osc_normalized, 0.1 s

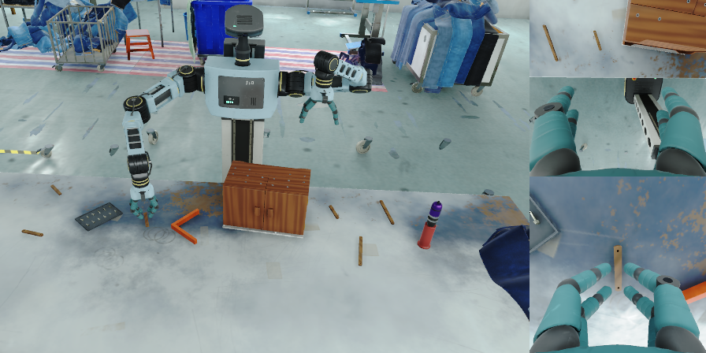R 571 -332 799, 0 0 -100, -33 94 0, 16, tips 19 -16 131, 19 16 131, -19 16 131, -19 -17 131. L 358 312 1124, 0 0 -100, 0 -100 0, 112, tips 19 66 131, 19 -66 131, -19 -66 131, -19 66 131. Base. Camera 1823 98 1832, -83 1 -56, -2 100 5

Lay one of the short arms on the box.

[-0.001, 0.000, -0.033, 0.000, 0.000, 0.000, 0.71, 0.000, 0.000, 0.000, 0.000, 0.000, 0.000, 0.000, 0.000, 0.000, 0.000, 0.000, 0.000, 0.000, 0.000, 0.000, 0.000, 0.000, 0.000, -1.00, 0.000, 0.000, 0.000, 0.000, 0.000, 0.000, 0.000, 0.000, 0.000, 0.000, 0.000, 0.000, 0.000, 0.000, 0.000]
